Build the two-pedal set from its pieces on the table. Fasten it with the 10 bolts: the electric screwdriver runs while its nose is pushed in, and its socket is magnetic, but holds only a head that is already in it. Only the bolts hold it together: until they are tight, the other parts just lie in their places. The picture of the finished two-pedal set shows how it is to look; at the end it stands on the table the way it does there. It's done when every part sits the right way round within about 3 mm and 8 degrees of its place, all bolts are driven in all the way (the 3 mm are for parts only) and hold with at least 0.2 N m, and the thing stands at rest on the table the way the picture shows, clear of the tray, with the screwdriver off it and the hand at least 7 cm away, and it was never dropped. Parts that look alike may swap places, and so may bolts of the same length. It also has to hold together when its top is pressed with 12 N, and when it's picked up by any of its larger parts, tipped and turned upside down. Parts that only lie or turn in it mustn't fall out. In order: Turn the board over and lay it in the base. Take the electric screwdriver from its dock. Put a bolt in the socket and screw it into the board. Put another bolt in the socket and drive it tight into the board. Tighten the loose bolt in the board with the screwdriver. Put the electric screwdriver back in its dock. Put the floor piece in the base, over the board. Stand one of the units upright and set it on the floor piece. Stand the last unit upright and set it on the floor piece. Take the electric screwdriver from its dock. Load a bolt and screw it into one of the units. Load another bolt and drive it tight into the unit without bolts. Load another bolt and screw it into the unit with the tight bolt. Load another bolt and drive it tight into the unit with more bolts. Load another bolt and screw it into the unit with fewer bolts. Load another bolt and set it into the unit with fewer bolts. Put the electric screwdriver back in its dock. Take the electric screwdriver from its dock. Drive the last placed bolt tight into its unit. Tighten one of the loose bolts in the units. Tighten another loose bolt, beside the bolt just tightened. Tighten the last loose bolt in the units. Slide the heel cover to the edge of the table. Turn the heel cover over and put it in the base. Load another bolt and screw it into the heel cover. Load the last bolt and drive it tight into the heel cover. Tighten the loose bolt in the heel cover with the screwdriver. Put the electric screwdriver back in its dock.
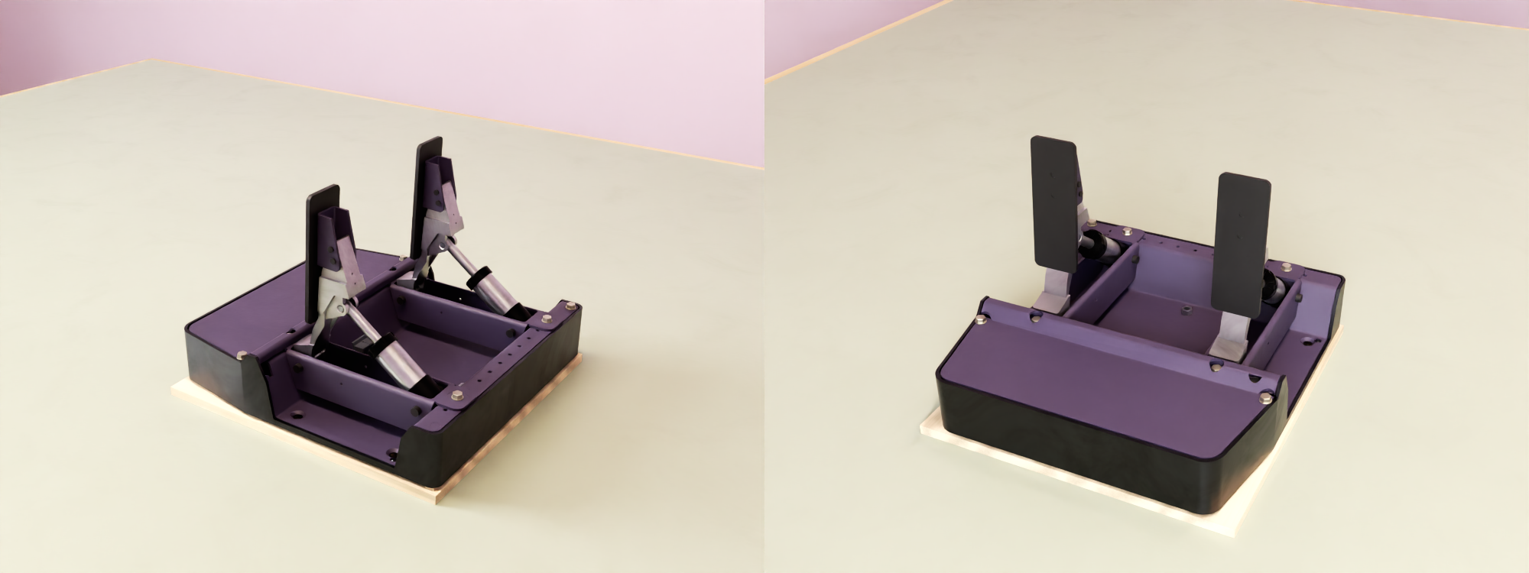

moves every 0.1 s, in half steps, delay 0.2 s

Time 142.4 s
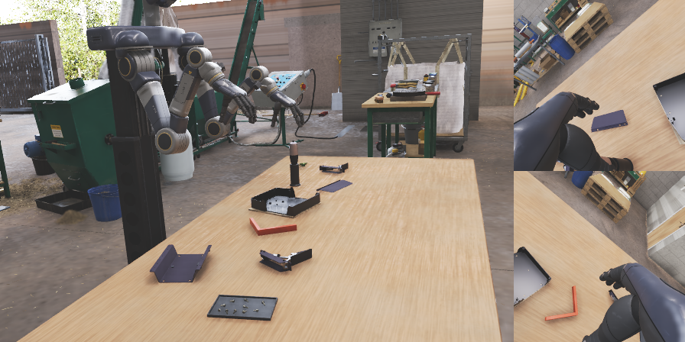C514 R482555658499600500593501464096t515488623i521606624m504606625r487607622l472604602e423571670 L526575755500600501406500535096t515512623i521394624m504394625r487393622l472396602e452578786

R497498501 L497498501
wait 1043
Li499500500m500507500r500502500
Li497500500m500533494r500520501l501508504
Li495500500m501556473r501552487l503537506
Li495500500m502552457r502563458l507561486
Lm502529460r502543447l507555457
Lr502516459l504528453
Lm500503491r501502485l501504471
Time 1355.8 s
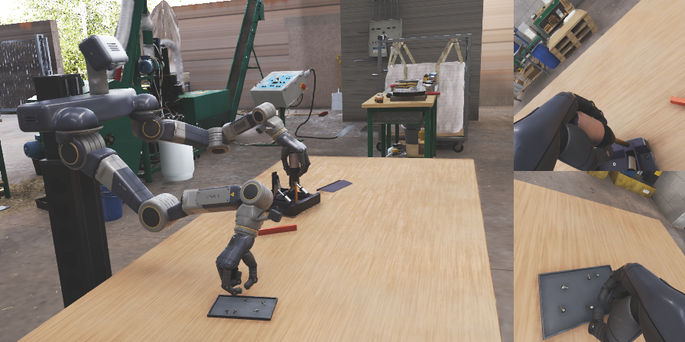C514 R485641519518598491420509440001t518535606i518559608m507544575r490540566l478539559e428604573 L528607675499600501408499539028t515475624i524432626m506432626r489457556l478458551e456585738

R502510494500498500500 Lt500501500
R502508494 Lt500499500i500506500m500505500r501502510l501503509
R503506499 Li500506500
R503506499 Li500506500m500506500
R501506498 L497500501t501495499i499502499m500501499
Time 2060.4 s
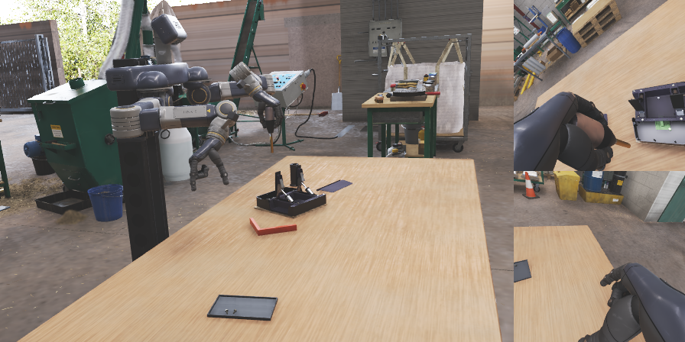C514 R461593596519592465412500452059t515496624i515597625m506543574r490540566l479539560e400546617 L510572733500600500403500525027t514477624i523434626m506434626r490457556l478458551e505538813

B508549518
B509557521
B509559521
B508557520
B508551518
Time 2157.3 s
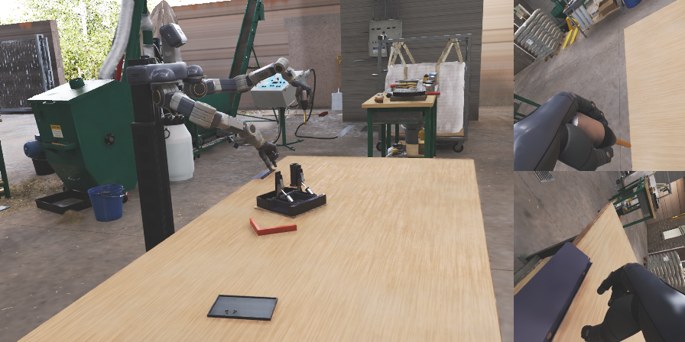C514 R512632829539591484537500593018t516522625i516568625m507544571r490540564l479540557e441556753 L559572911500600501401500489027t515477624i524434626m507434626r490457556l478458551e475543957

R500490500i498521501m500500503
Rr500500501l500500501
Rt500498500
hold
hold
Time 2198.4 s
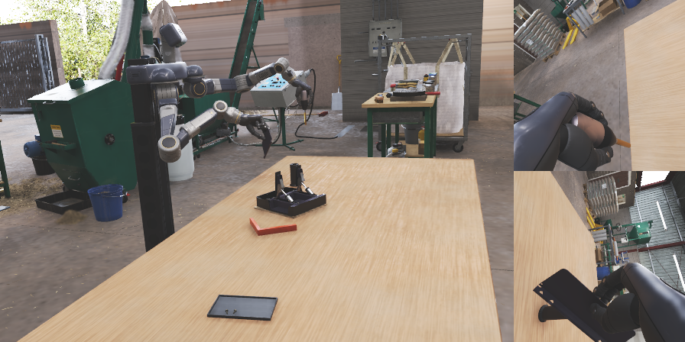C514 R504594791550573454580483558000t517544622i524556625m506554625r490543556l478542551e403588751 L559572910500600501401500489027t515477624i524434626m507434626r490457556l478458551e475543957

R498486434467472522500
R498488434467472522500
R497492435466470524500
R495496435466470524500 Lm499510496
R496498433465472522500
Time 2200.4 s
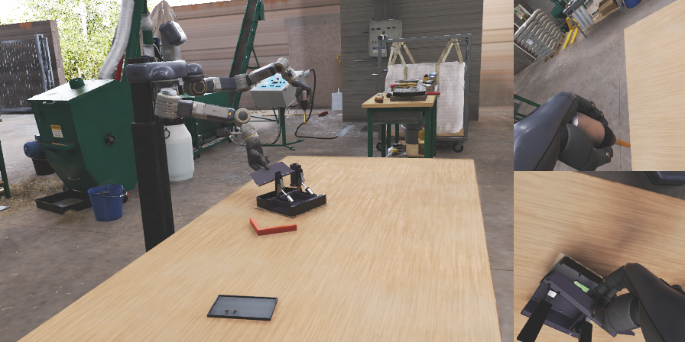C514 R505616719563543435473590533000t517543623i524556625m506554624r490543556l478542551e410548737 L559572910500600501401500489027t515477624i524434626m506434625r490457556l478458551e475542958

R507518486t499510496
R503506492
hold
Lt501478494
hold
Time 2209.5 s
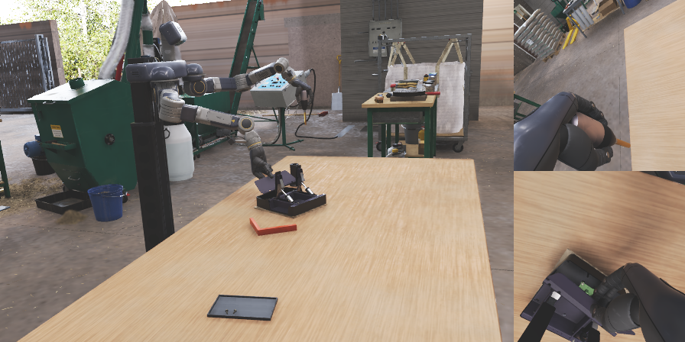C514 R507621716563543435473590533000t516543623i523556625m506555625r490543556l478542551e412551738 L559572910500600501401500489027t515476624i524434626m506434626r490457556l478458551e475542958

hold
hold
hold
hold
Lt502478494
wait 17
Lt501478494
hold
hold
hold
hold
Ri500494498
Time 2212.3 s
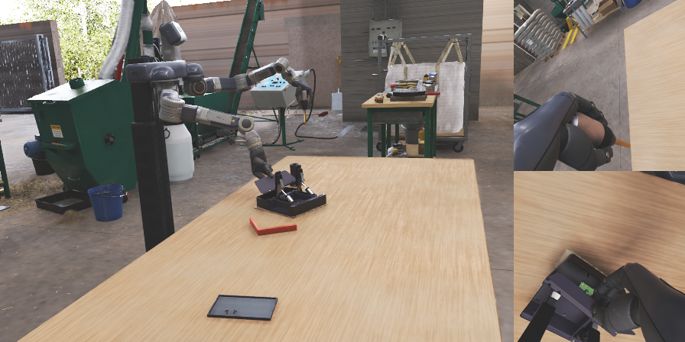C514 R507621716563543435473590533000t516543623i523556625m506555625r490543556l478542551e412551738 L559572910500600501401500489027t514476624i524434626m506434626r490457556l478458551e475542958

hold
hold
hold
hold
hold
Lt502478494
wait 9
Ri498494498
hold
hold
hold
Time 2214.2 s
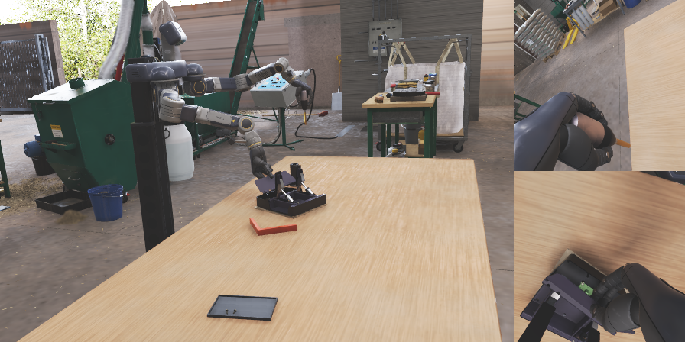C514 R507621716563543435473590533000t516543623i523556625m506555625r490543556l478542551e412551738 L559572910500600501401500489027t514476624i524434626m506434626r490457556l478458551e475542958

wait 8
Lt503478494
hold
hold
hold
hold
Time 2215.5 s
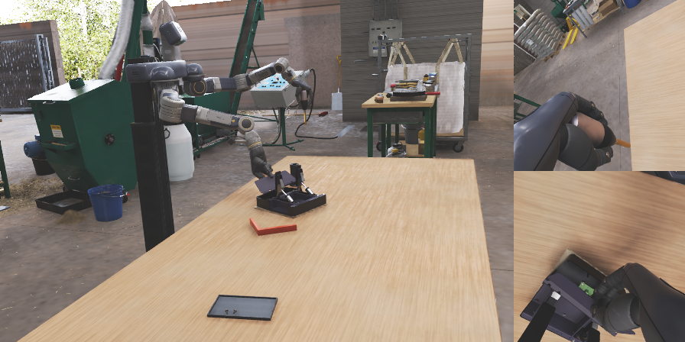C514 R507621716563543435473590533000t516543623i523556625m506555625r490543556l478542551e412551738 L559572910500600501401500489027t515476624i524434626m506434626r490457556l478458551e475542958

hold
Lt502478494
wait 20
Lt501478494
hold
hold
R498500499498498499500
R501504496494494500500
R505508493489492501500
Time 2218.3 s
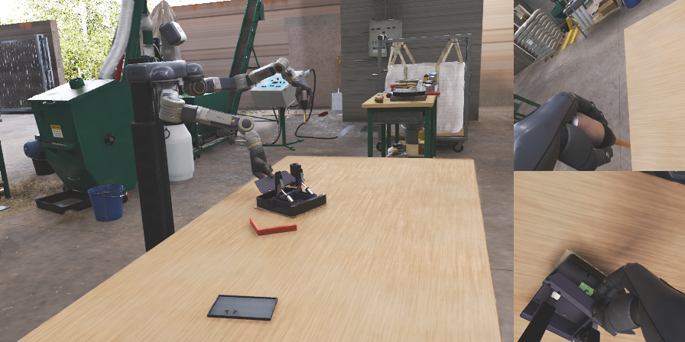C514 R507621716564542435473591533000t516543623i523556625m506555625r490543556l478542551e412551738 L559572910500600501401500489027t514476624i524434626m506434626r490457556l478458551e475542958

R507510492489490501500
R507510492489490501500
hold
R497500501497498501500 Lt502478494
hold
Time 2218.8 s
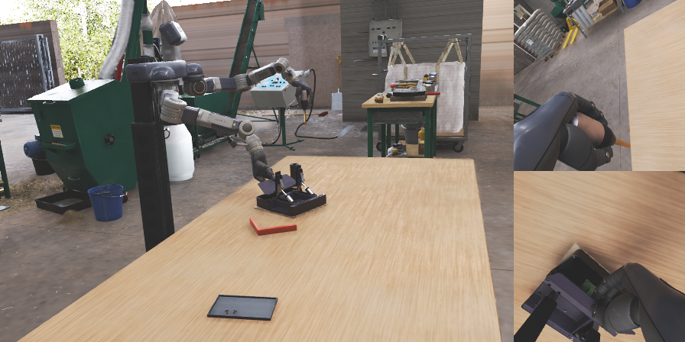C514 R510623714568537437470593522000t516543623i523556625m506555625r490543556l478542551e414552739 L559572910500600501401500489027t514476624i524434626m506434626r490457556l478458551e475542958

R497496501
hold
hold
hold
hold
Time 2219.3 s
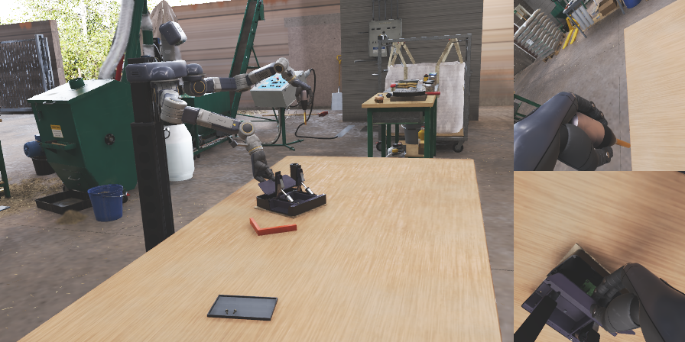C514 R509623714568538437469593522000t516543623i523556625m506555625r490543556l478542551e414552739 L559572910500600501401500489027t514476624i524434626m506434626r490457556l478458551e475542958

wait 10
Rt499510495
hold
hold
Rt499511496i500495498
Lt503478494
hold
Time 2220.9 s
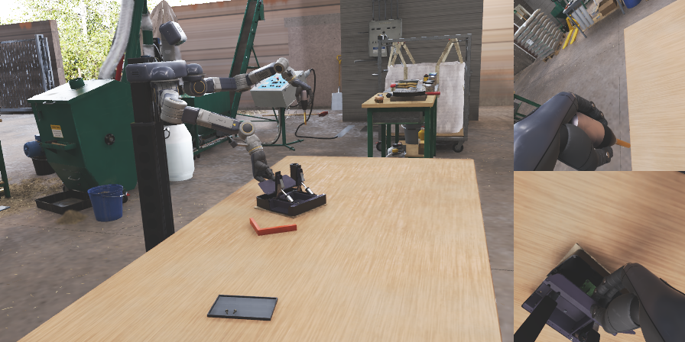C514 R509623714568538437469593522000t516543622i523556625m506555625r490543556l478542551e414552739 L559572910500600501401500489027t514476624i524434626m506434626r490457556l478458551e475542958

hold
hold
hold
hold
Lt502478494
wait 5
Rt500511495
hold
hold
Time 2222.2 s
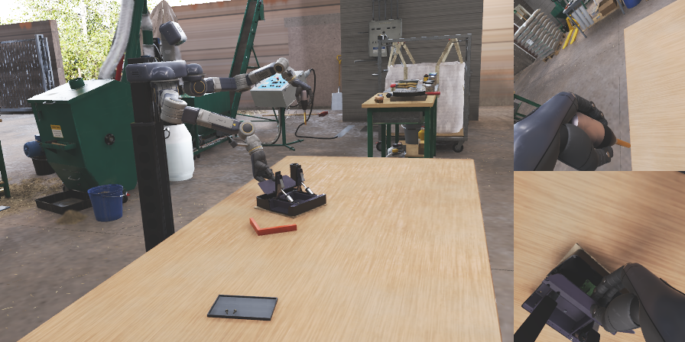C514 R509623714568538437469593522000t516543623i524556625m506555625r490543556l478542551e414552739 L559572910500600501401500489027t515476624i524434626m506434626r490457556l478458551e475542958

Ri499494498
hold
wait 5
Ri498494498
hold
hold
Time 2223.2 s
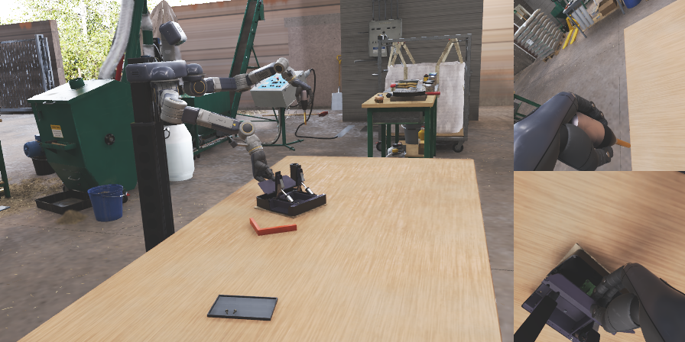C514 R509623714568538437469593522000t516543622i524556625m506555625r490543556l478542551e414552739 L559572910500600501401500489027t515476624i524434626m506434626r490457556l478458551e475542958

hold
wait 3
Lt501478494
hold
hold
hold
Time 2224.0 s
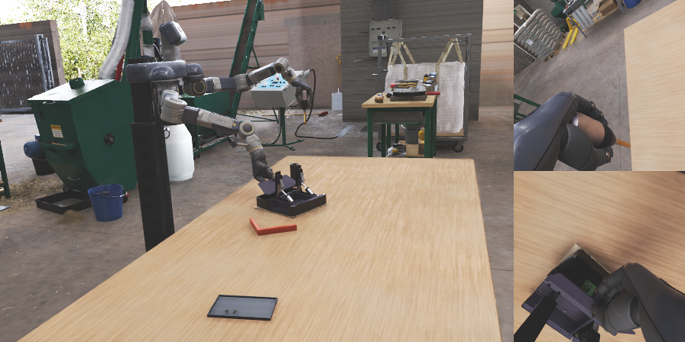C514 R509623714568538437469593522000t516543622i523556625m506555625r490543556l478542551e414552739 L559572910500600501401500489027t514476624i524434626m506434626r490457556l478458551e475542958

hold
hold
hold
Lt502478494
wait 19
Lt503478494
hold
hold
hold
hold
hold
Lt502478494
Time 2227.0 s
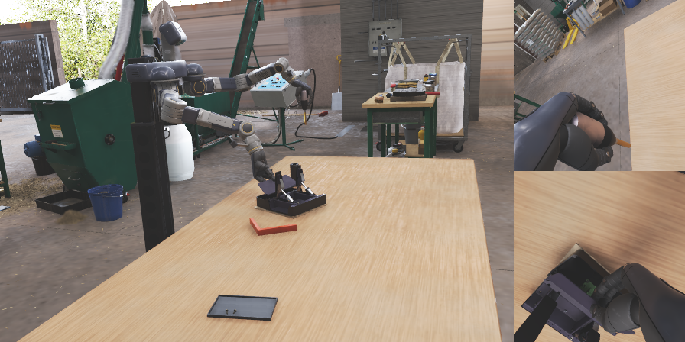C514 R509623714568538437469593522000t516543622i523556625m506555625r490543556l478542551e414552739 L559572910500600501401500489027t515476624i524434626m506434626r490457556l478458551e475542958

hold
hold
hold
hold
hold
hold
hold
hold
hold
hold
hold
hold
hold
hold
hold
hold
hold
hold
hold
hold
hold
hold
hold
hold
hold
hold
Lt501478494
hold
Li498510497
hold
hold
hold
hold
hold
hold
hold
hold
hold
hold
hold
Lt502478494
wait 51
R500500500
R501504496498498499500
R501510496
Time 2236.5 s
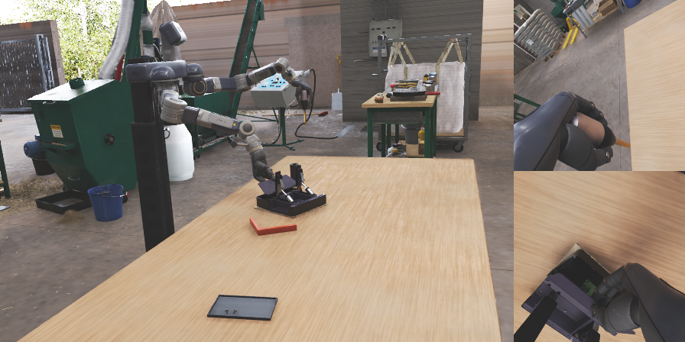C514 R509623714568538437469593522000t516543622i523556625m506555625r490543556l478542551e414552739 L559572910500600501401500489027t514476624i523434626m506434626r490457556l478458551e475542958

R498514499
R497512503
R496510501
R496506501
R497502501
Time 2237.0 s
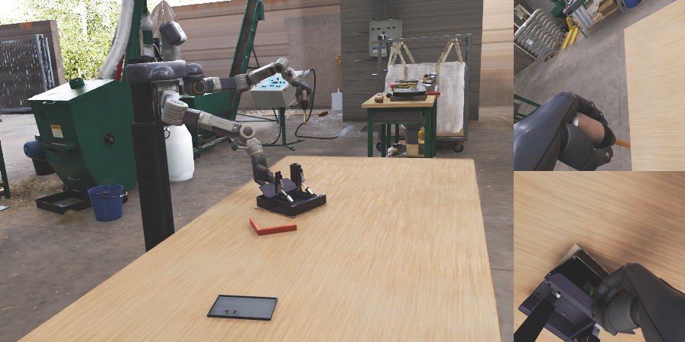C514 R510627713569537438469593521000t516543622i523556625m506555625r490543556l478542551e415554739 L559572910500600501401500489027t514476624i523434626m506434626r490457556l478458551e475542958

R497500501
hold
hold
hold
hold
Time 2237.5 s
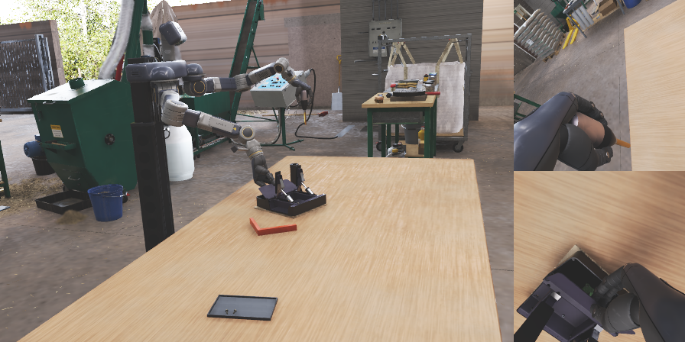C514 R510628713569537438469593521000t516543622i523556625m506555625r490543556l478542551e415555740 L559572910500600501401500489027t514476624i523434626m506434626r490457556l478458551e475542958

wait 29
Li499510498
Ri500495499
hold
Ri499495498 Li499510497
Ri499494498
hold
hold
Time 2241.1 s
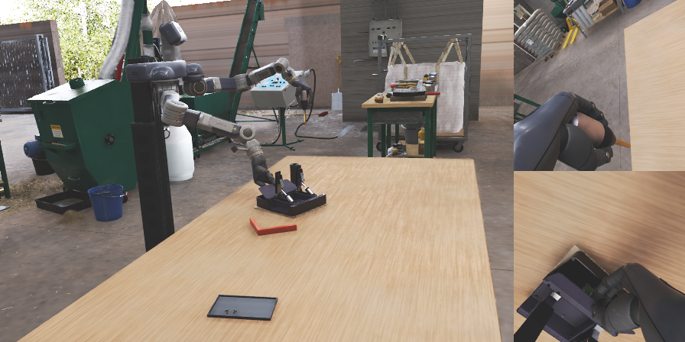C514 R510628713569537438469593521000t516543622i523556625m506555625r490543556l478542551e415555740 L559572910500600501401500489027t514476624i524434626m506434626r490457556l478458551e475542957

hold
Lt503478494
hold
hold
hold
hold
Rt500510496 Li498510497
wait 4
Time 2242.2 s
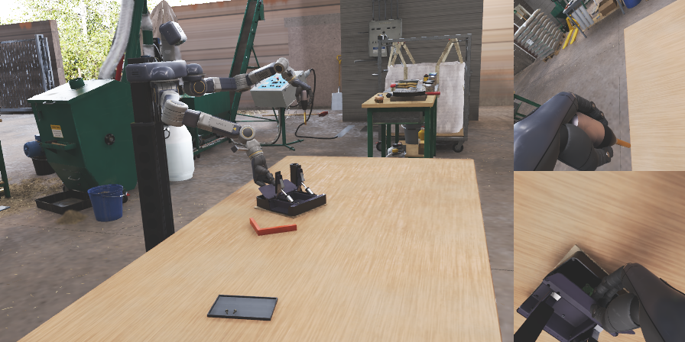C514 R510628713569537438469593521000t516543623i524556626m506555625r490543556l478542551e415555740 L559572910500600501401500489027t515476624i524434626m506434626r490457556l478458551e475542957

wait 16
Ri498494497
hold
hold
hold
Ri500494498
hold
hold
hold
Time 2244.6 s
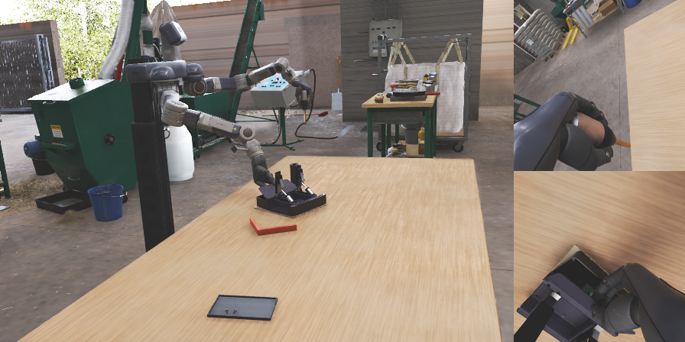C514 R510628713569537438469593521000t516543623i523556625m506555625r490543556l478542551e415555740 L559572910500600501401500489027t515476624i524434626m506434626r490457556l478458551e475542957

hold
hold
hold
hold
hold
Ri498494498
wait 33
Li498511497
hold
hold
hold
hold
hold
hold
hold
hold
hold
hold
hold
Rt500511495
hold
hold
hold
hold
hold
hold
hold
hold
hold
hold
hold
hold
hold
hold
hold
hold
hold
hold
hold
hold
hold
hold
hold
hold
hold
hold
hold
hold
hold
hold
hold
Rt500510496
hold
hold
Ri500495498
hold
hold
hold
hold
hold
hold
hold
hold
hold
Rt500511496
hold
hold
hold
hold
hold
hold
hold
hold
Ri498494498
hold
hold
hold
hold
Lm500508497
hold
hold
hold
hold
hold
hold
hold
hold
hold
hold
hold
hold
hold
hold
hold
hold
hold
hold
hold
hold
hold
hold
hold
hold
hold
hold
hold
hold
hold
Ri500495499
hold
hold
Ri499494498 Lt503478494
hold
